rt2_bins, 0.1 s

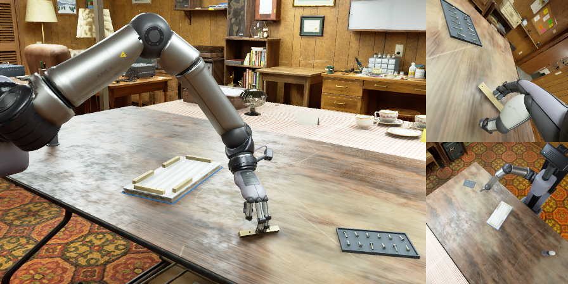R 403 -465 20, 0 0 -100, -56 -83 0, 50, tips 13 8 104, 20 71 105, 6 71 105, -8 33 55. Base. Camera -300 -896 438, 76 59 -27, 62 -78 1

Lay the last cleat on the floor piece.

0 126 125 129 128 128 128 97 128 128 128 128 128 128 128 128 128 128 128 128 128 128 128
